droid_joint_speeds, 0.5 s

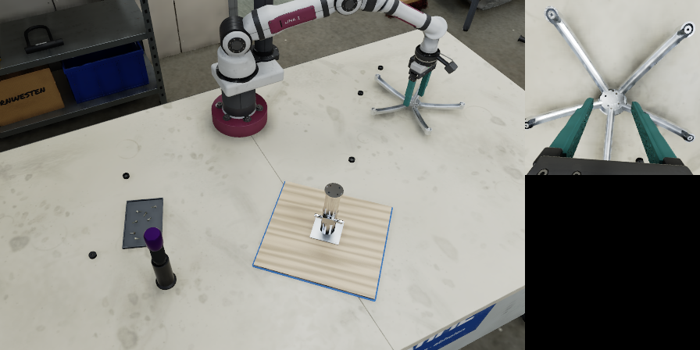R joints -71 66 52 -21 73 -145, 182 516 36, 1 0 -100, 27 -96 0, 62. Camera 1041 -421 1014, -59 28 -75, 43 90 0

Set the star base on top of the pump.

[0.00, 0.04, 0.00, 0.02, -0.05, 0.01, 0.22]
